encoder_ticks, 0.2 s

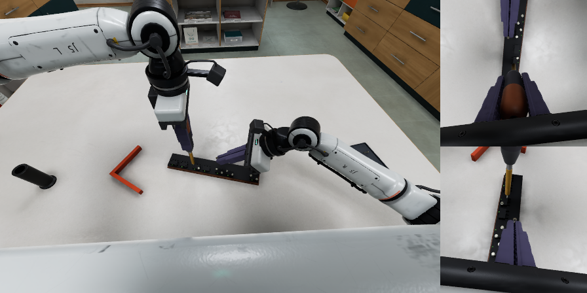R joints 27 40 -47 118 -115 62 -23, 405 -22 55, 18 68 -71, 97 -26 0, 2. L joints 93 27 -88 107 -86 93 -10, 407 71 169, 0 0 -100, -100 0 0, 32. Torso joints 329. Base. Camera 141 -4 526, 56 -3 -83, -5 -100 0
2360,2506,1519,3393,738,2748,1791,2,3111,2353,1049,3260,1071,3102,1932,32,329,0,0,2048

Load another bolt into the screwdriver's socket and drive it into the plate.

2353,2484,1502,3367,714,2732,1783,0,3112,2353,1050,3261,1072,3103,1933,22,329,0,0,2048
